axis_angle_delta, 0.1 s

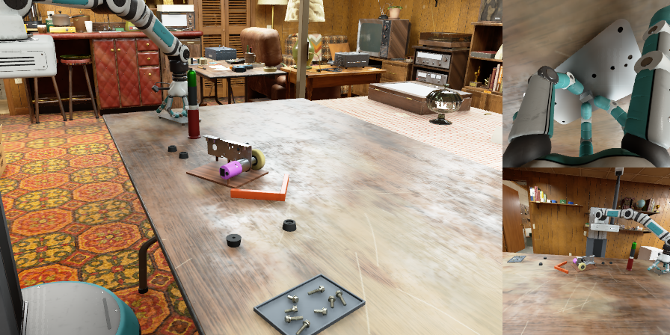R 603 459 11, 0 0 -100, 93 36 0, 26, tips 0 -21 132, 111 -36 131, 12 17 133, -12 17 133, -113 -37 129. Base. Camera 178 -1259 437, 37 86 -35, 92 -39 0

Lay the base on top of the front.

position: 0.0 -0.1 -0.1; gripper: 1.7; thumb: 0.0 0.5 0.0; index: 0.2 0.0 -0.2; middle: -0.3 -0.4 0.0; ring: 0.3 -0.4 0.0; little: 0.0 0.0 0.0
base: 0.0 0.0 0.0
